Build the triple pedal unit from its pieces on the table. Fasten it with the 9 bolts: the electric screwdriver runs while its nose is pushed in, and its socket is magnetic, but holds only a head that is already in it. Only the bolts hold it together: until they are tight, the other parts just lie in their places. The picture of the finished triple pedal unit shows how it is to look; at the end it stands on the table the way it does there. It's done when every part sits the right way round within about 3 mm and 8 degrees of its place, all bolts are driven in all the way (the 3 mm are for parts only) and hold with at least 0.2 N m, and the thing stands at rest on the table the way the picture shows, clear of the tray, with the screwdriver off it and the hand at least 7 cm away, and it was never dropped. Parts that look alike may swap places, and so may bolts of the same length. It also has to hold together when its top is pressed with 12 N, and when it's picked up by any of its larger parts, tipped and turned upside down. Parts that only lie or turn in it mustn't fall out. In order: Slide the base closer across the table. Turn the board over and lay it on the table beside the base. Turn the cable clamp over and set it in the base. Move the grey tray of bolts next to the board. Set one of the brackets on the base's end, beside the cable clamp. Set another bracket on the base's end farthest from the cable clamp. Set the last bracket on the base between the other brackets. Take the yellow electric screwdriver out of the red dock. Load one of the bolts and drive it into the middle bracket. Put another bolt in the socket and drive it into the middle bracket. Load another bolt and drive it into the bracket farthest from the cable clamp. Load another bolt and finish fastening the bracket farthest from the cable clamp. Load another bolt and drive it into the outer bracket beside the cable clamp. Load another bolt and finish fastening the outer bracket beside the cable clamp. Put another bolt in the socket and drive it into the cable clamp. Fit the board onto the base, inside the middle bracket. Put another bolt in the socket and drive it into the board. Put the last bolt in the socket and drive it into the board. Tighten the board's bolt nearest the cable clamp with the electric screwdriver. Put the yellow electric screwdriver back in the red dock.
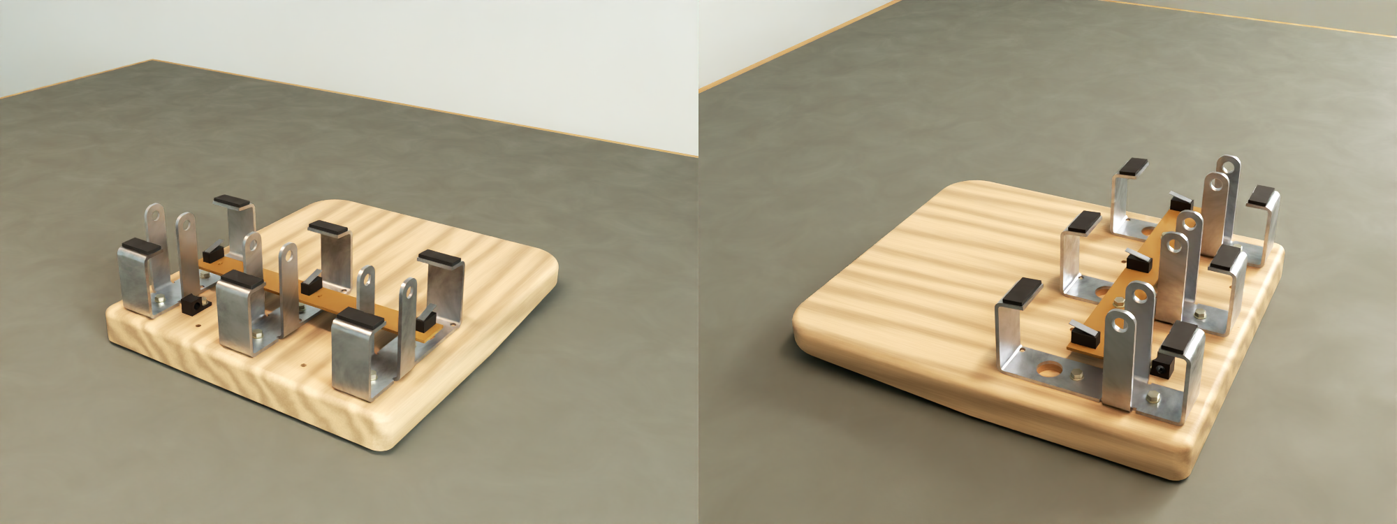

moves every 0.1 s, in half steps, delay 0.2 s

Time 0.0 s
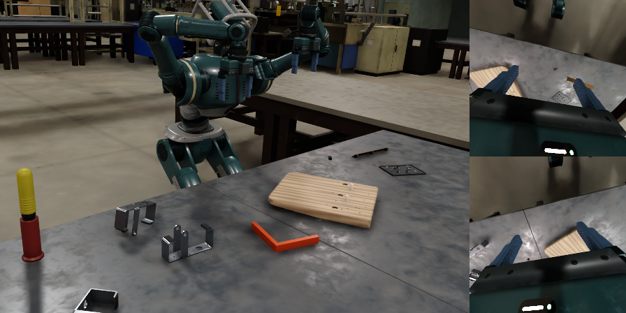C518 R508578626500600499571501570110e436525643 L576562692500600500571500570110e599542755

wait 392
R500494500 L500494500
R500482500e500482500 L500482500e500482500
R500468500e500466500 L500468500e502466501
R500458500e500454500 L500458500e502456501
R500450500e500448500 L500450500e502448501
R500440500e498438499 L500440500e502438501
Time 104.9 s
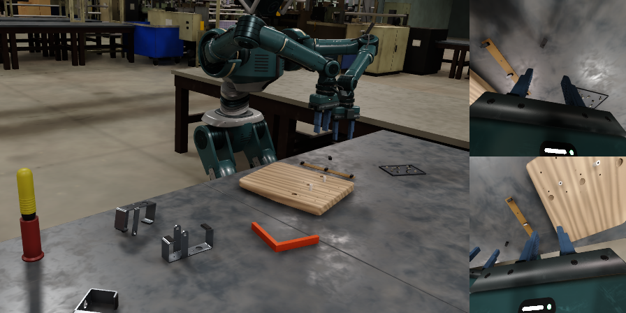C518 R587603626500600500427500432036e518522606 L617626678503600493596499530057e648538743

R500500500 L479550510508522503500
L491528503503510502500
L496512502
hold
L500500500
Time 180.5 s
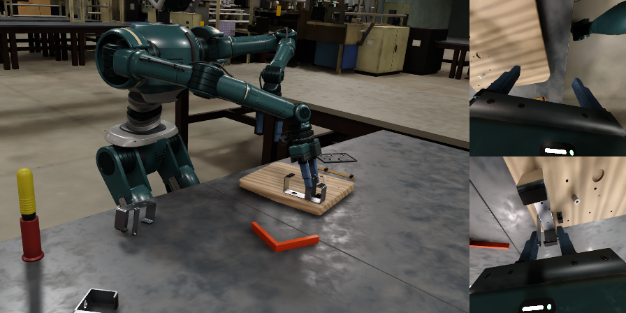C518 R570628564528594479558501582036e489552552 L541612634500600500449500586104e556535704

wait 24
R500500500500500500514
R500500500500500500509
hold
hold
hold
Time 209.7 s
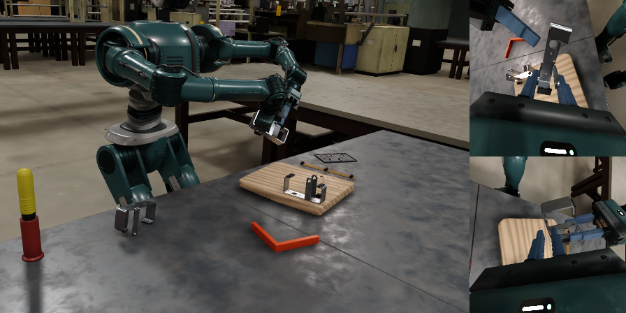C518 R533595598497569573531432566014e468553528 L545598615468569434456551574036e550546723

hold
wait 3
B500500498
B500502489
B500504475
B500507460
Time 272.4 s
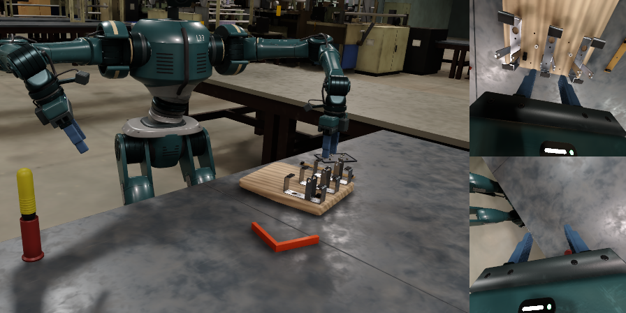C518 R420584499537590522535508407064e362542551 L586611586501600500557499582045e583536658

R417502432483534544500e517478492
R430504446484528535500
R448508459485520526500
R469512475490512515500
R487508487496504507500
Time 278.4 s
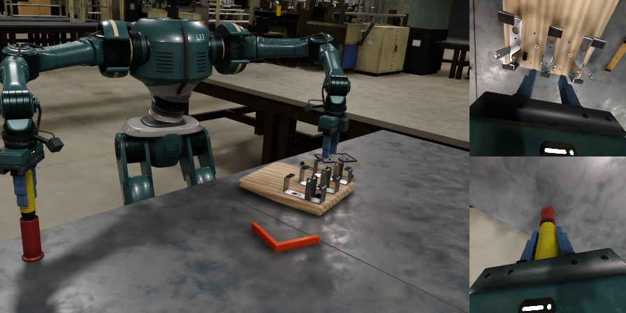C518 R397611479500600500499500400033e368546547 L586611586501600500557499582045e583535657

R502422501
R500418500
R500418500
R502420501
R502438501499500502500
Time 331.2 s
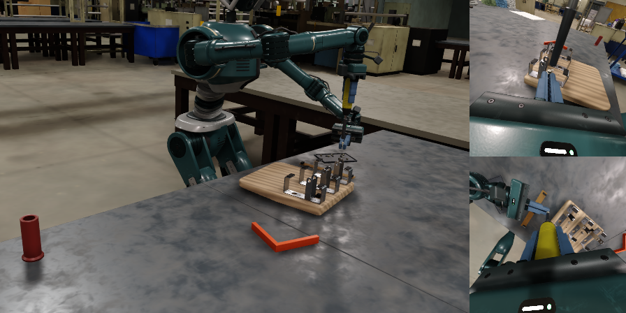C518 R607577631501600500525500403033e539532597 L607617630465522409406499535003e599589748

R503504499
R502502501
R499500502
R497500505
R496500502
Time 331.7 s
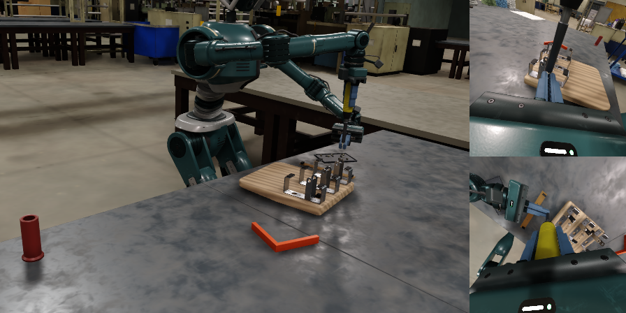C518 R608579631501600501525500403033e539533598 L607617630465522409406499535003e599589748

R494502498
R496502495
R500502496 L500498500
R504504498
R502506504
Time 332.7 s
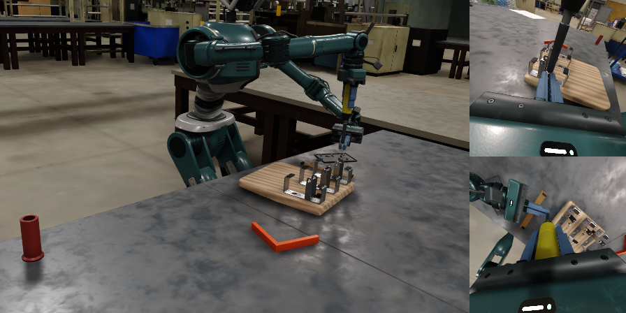C518 R607581631501600500525500403033e539534597 L607618631465523409406499535003e599589748

R500496500
R500496500
hold
R499498502
hold
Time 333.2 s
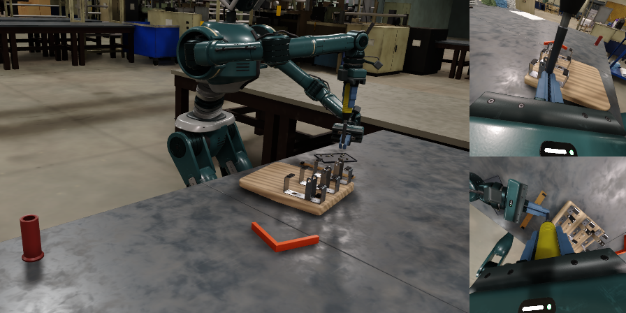C518 R607580631501600500525500403033e539533598 L607617630465522409406500535003e599589748

hold
hold
hold
hold
hold
hold
hold
hold
hold
L500500500
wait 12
L500502500500500500514
L500502500500500500507
hold
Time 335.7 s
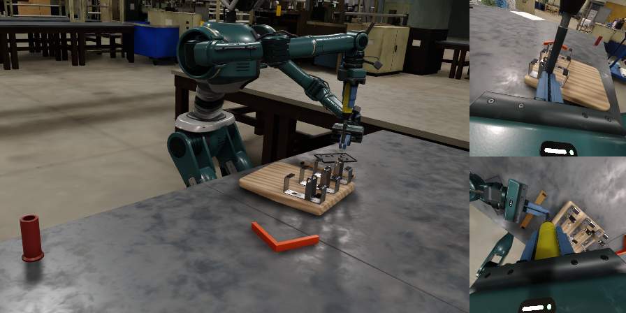C518 R607580631501600500525500403033e539533597 L607617630465522409406499535003e599589748

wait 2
L500498500
L501496503
R498496499 L502496511503500499500
R497494493 L508498522504500498500
R491490480 L515504536512500493500
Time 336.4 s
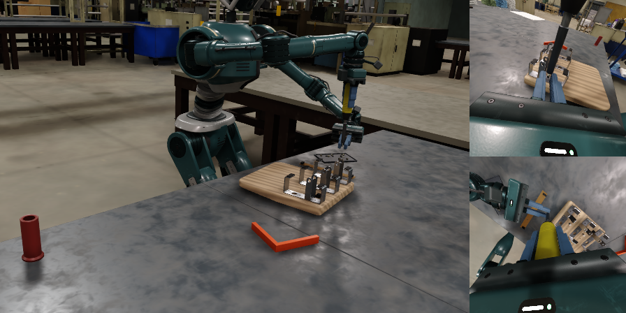C518 R607580631501600501525500403033e539534597 L607617631465522409406499535009e599589749

R483490463 L518510550522502488500
R474492440 L524520563536502481500
R467494422 L528530571547504475500
R463496410498502499500 L531534577552504474500
R462496408 L531536582555504474500e526416512
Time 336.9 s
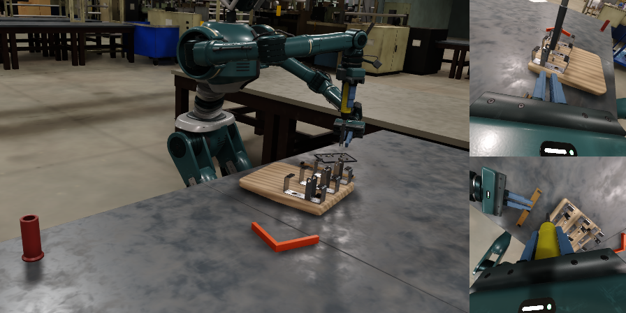C518 R604579623501600500526500403033e534533592 L611619641468540414407502536009e603579756

R460496407 L532536583558506473500
R460498407 L534534584558506473500
R460504410 L533534586558506473500
R465512422498500499500 L530532586557506475500
R476528444 L531530582556506476500
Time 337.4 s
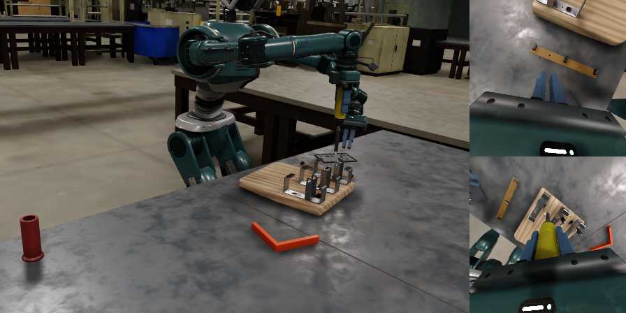C518 R594578601502600500525499403033e520534579 L618627661478580443409505541009e609559760

R486542467 L529530576552508479500
R495554485 L525532561541506484500
R498558496e495520497 L516530541530504491500
R498554499 L508522522516502494500e505498482
R501542498 L502512508507502497500
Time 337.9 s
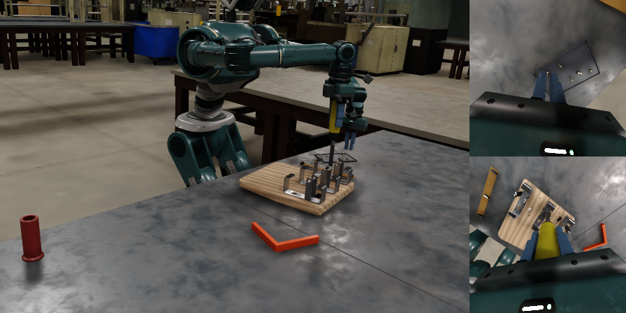C518 R588588585502600499525499403033e512539573 L627636684498600492413502548009e612553755

R500526500 L502504501
R502516501
R502504501
hold
hold
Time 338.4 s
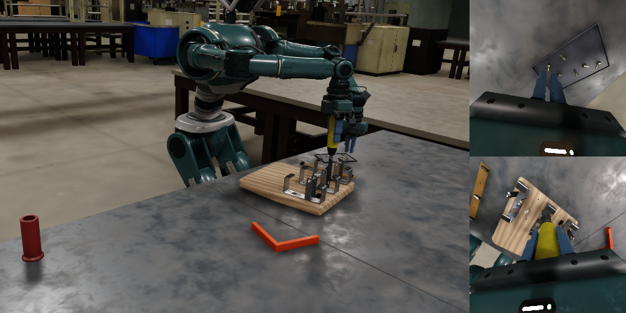C518 R588598585502600499525498403033e512543573 L629639687500600500413500550009e612553753

hold
hold
hold
hold
hold
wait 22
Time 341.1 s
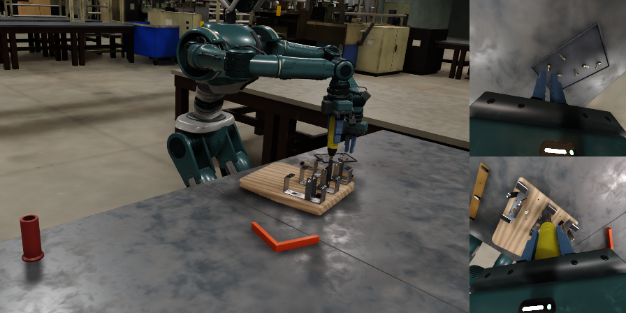C518 R588598585502600499525498403033e512543573 L628639687500600500413500550009e612553753

hold
hold
hold
hold
hold
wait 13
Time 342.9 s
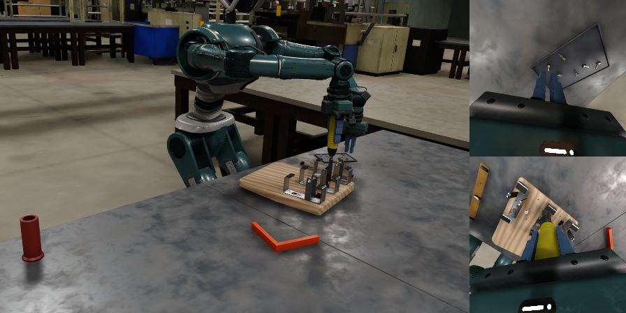C518 R588598585502600499525498403033e512543573 L628639687500600500413500550009e612553753

hold
hold
hold
hold
hold
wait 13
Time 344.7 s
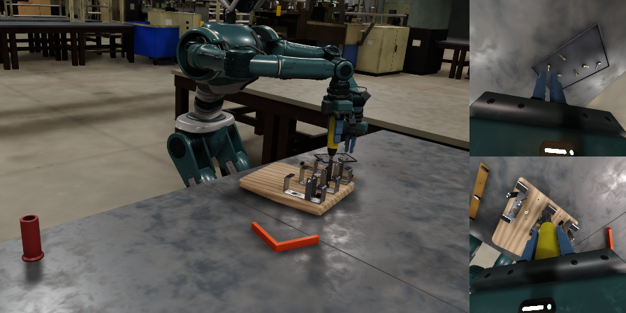C518 R588598585502600499525498403033e512543573 L628639687500600500413500550009e612553753

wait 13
R500500500 L500502500500498500500
R503504499 L500506500500496500500
R504510498 L500512500500494500500
R506512499 L500524500500492500500
R504512500 L500530500500492500500
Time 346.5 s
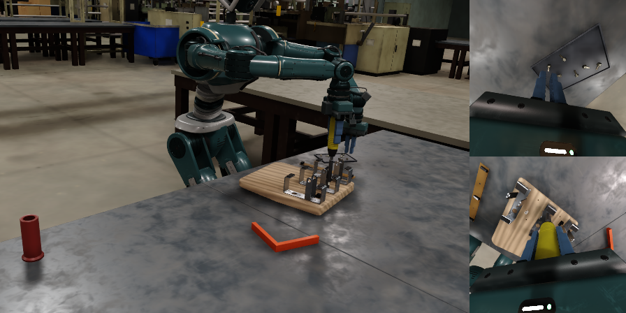C518 R588599585502600499525498403033e512543573 L629640687500600500412500548009e612553752

R503512499 L500528500
R501510498 L500518500
R500508500 L499510502
R500506500 L501506503500500500491
R500504500
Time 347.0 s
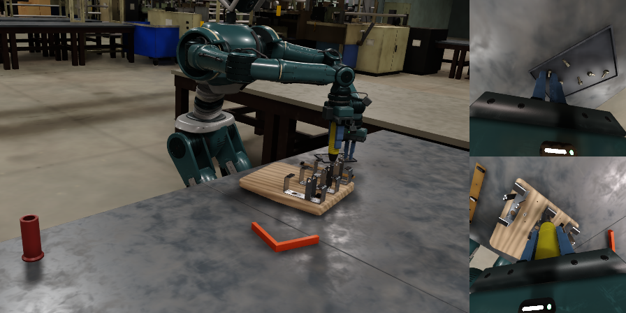C518 R589603584502600499525499403033e513545574 L629646687500600500410500544009e612557751

R500502500 L500500500
hold
hold
hold
hold
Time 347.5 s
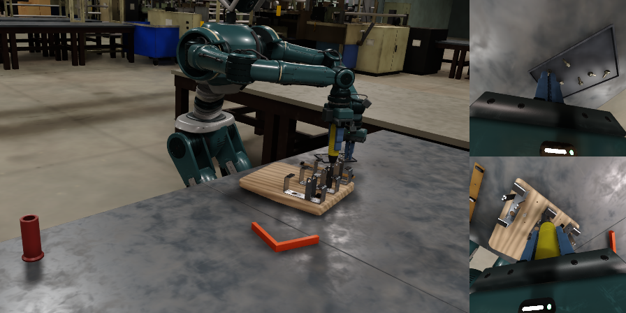C518 R589604584502600499525499403033e513545574 L629647687500600500410500544003e612557751

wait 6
R498500499
R498502499
hold
R500500500
hold
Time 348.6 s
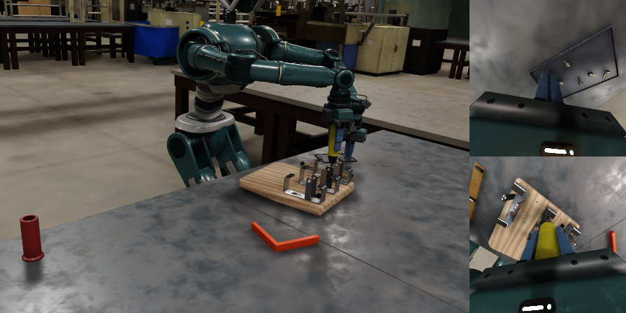C518 R589604584502600499525499403033e513545573 L629647687500600500410500544003e612557751

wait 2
R500500500
R500506500
R500508500
R500508500
R498512499
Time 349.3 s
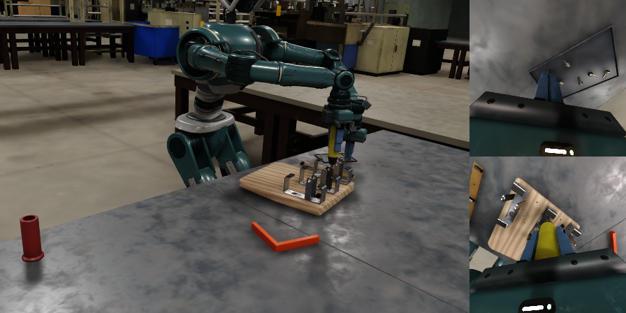C518 R589605584502600499525499403033e513546574 L629647687500600500410500544003e612557751

R498512499
hold
R500512500
hold
R500512500
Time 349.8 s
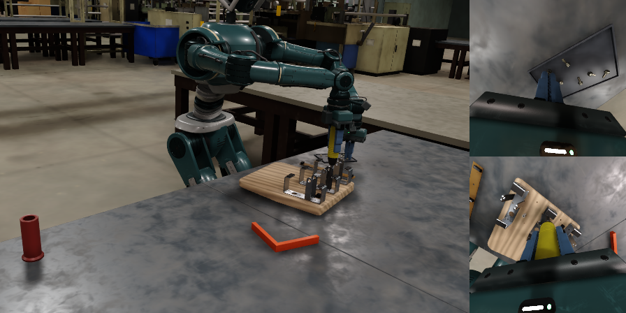C518 R589606584502600499525498403033e513546574 L628647687500600500410500544003e612557751

R498512499
R498514499
hold
R498514499
hold
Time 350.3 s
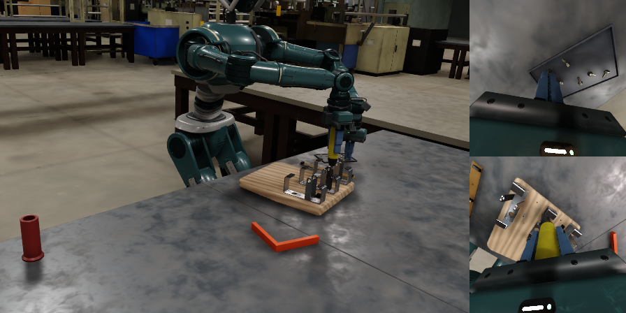C518 R589606585502600499525498403033e513547574 L628647687500600500410500544003e612557751

hold
R498514499
hold
R500514500
R498514499
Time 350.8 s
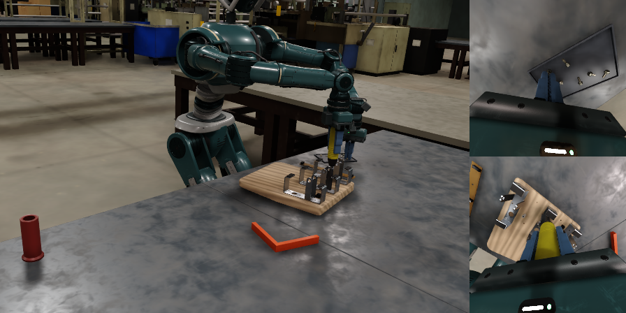C518 R589607585502600499525498403033e513547574 L628647687500600500410500544003e612557751

R498516499
hold
hold
hold
hold
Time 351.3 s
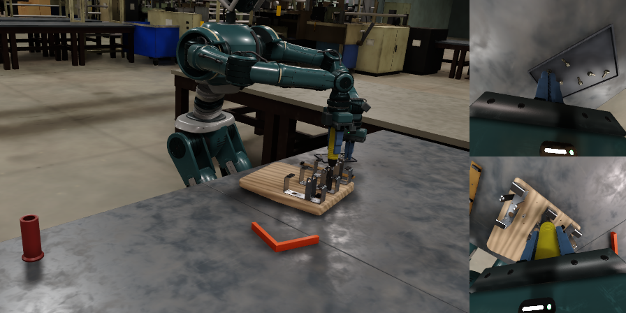C518 R589607585502600499525498403033e513547574 L628647687500600500410500544003e612557751

hold
hold
hold
hold
hold
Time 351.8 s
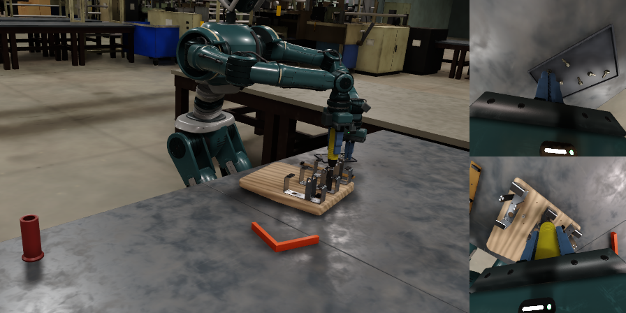C518 R589607585502600499525498403033e513547574 L628647687500600500410500544003e612557751

hold
hold
hold
Re496544502
hold
hold
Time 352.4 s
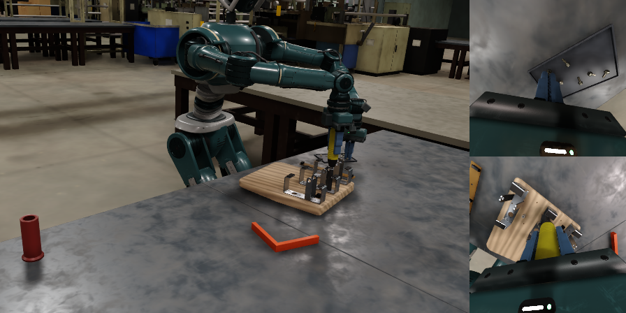C518 R589607585502600499525498403033e513547574 L628647687500600500410500544003e612557751

hold
hold
hold
hold
hold
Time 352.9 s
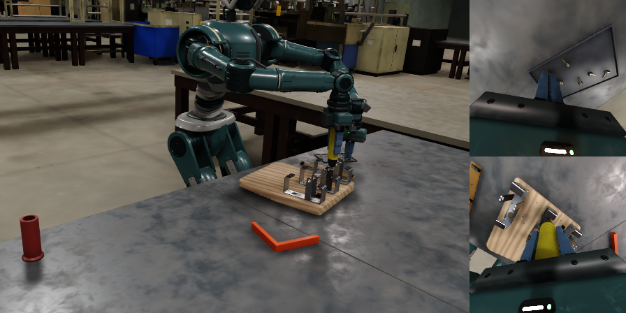C518 R589607585502600499525498403033e513552574 L628647687500600500410500544003e612556750

hold
R500510500 L500498500
R500506500 L501492498
R498494499 L498480492494500501500
R498480499 L493468481488498504500
R496458500 L486462460476498511500
R494432501 L475460436463498517500
R497420505 L467460419451496521500
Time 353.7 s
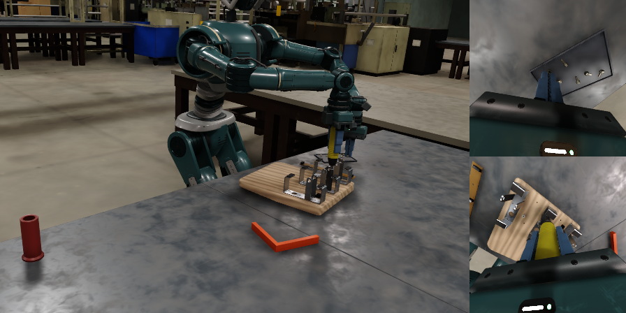C518 R589606584502600499525499403033e513551574 L628643685499600496410501544003e612555752

R497416508 L463462407443496522500
R502412518 L462462404442496524500
R510414533 L462462404440496526500
R521426549 L461462406440496526500
R528440563 L463462407440496526500
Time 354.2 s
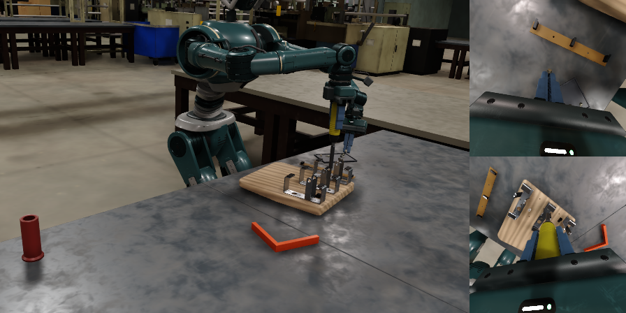C518 R588585586502600499525498403033e513542574 L619632663482587453408502540003e610560757

R533460578 L464458408440496526500
R537478590502500501500 L465458411442496527500
R538492596 L470462426452498523500
R536498595 L478470443462498518500
R532500590 L485478464475498510500
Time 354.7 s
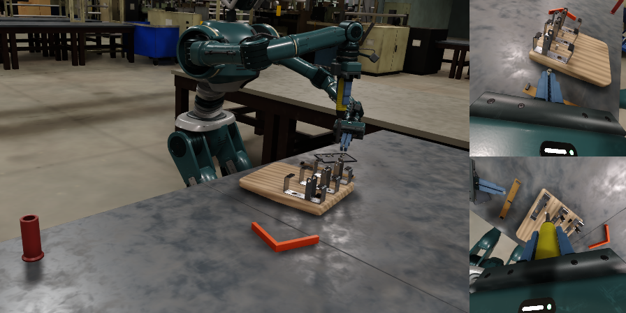C518 R596572605502600499525499403033e525535582 L610621639468544416407501536003e604579753

R531500582500500500500 L491490485487498506500
R525506564 L498496496
R517514544
R508516524502500501500
R505510510
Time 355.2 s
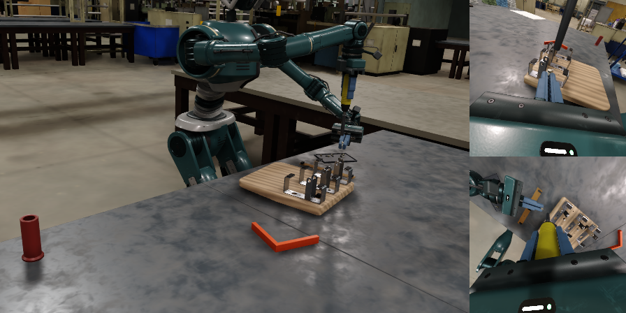C518 R604572626501600500525499403033e537534595 L606617630466523409406499535003e599589748

R503504502
hold
hold
hold
hold
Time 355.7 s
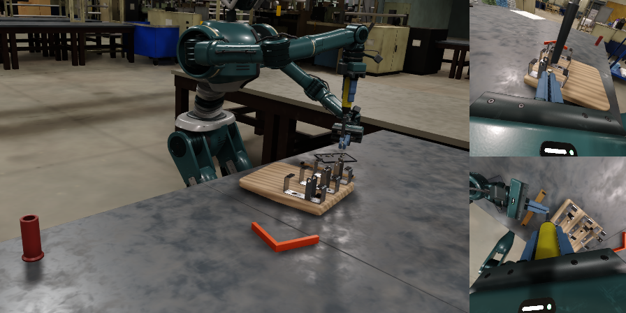C518 R606575630501600500525500403033e539536597 L606617630466523409406499535003e599589748

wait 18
R502502501
R503504502
R503510502
R503514502
R502514501
R503508499 L500498500
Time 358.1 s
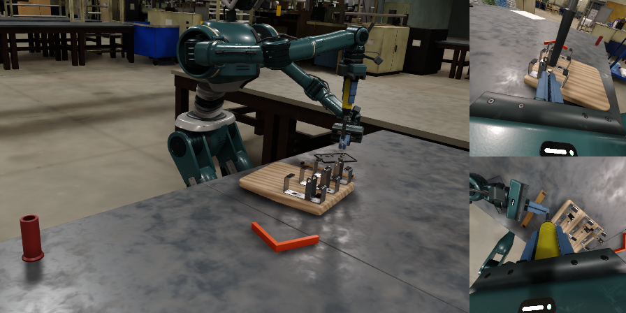C518 R607577631501600500525500403033e539536597 L606617630466523409406499535003e599589748

R503504499
R503502499
R501500503
R497500505
R495500504
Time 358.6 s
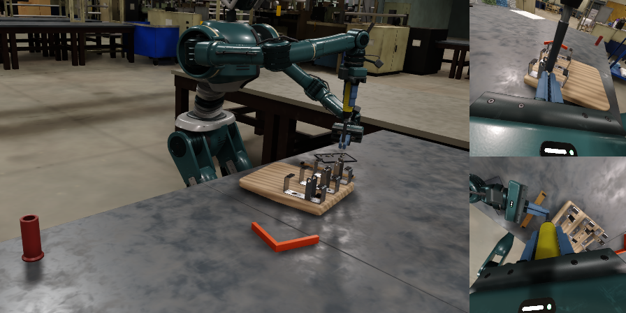C518 R607579631501600500525500403033e540538598 L606617630466523409406499535003e599589748

R497500498
hold
R502502497
R503504499
R501508503
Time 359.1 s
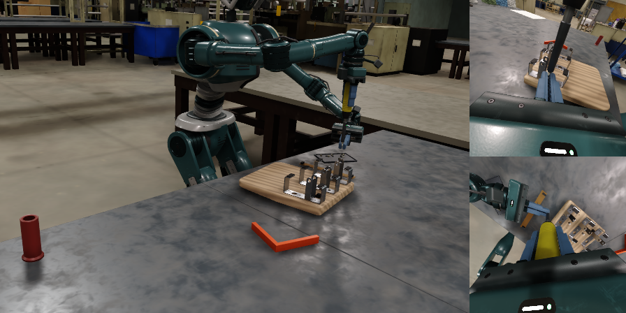C518 R607579631501600500525500403033e539538597 L606617630466523409406499535003e599589748

R500510504
R501510503
R501510503
R501510503
hold
